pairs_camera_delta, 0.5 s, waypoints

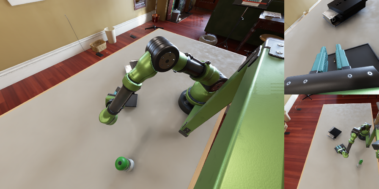R -131 -13 607, 3 -48 87, 98 19 7, 24. Camera 537, 0 -59 -81

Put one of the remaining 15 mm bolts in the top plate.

position x=-5 y=+17 z=+9 rotation rx=+2.4 ry=+4.9 rz=-8.6
